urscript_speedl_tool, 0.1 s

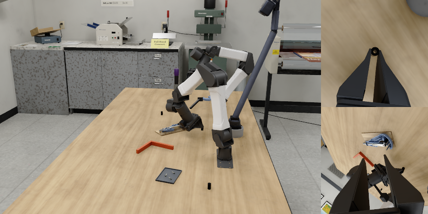R 161 480 1967, -47 78 -41, 76 59 26, 30. L 218 640 1714, 48 84 25, 57 -8 -82, 12. Camera 693, 0 30 95, 100 0 0

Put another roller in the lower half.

speedl(in_tool([0.000, 0.000, 0.000, 0.00, 0.00, 0.00]), a=5) # right
rq_move(154) # right
speedl(in_tool([-0.016, 0.014, -0.003, -0.24, -0.72, 0.05]), a=5) # left
rq_move(249) # left
